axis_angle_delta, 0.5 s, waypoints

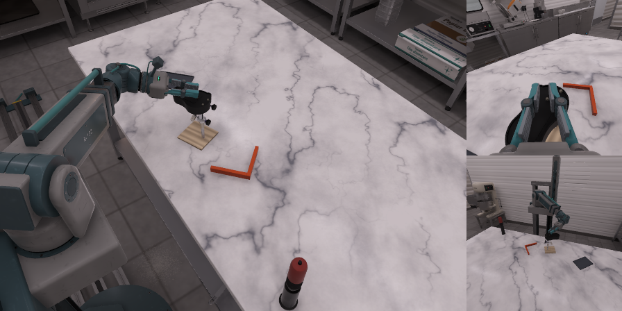R 551 276 213, 83 -49 -26, -53 -84 -11, 16. Base. Camera 136 -548 972, 37 54 -76, 82 -57 0

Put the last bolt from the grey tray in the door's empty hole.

position: 3.5 9.1 0.0; rotation: 0.69 0.72 -0.01 15.8; gripper: 1.3
base: 0.0 0.0 0.0
